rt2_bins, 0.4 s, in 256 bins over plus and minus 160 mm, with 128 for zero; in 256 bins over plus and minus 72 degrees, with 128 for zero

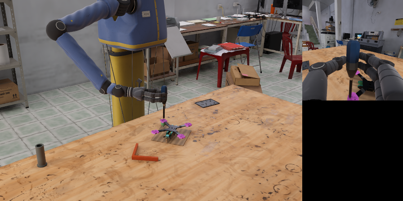R 703 -435 206, 81 58 -2, 58 -82 0, 28, tips 0 -26 176, 15 24 178, -15 24 178. Base. Camera 1926 -1694 893, -67 64 -38, 69 72 0

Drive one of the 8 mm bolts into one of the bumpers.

0 129 128 126 128 128 128 233 128 128 128 128 128 128 128 128 128 128 128 128
